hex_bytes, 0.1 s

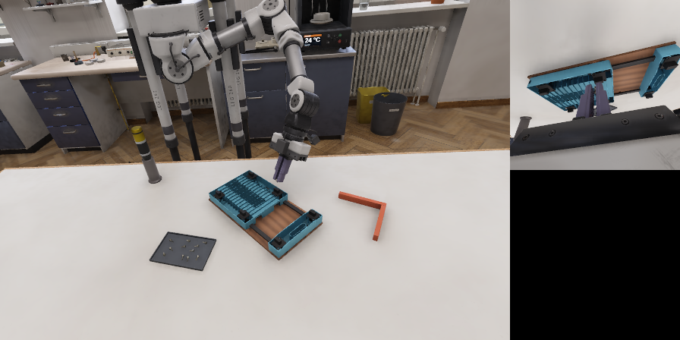R 31 497 647, -37 88 -31, 66 0 -76, 6. Base. Camera 573, -5 58 81, 100 8 0

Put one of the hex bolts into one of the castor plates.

8238068387F980E7F3FFF800800800
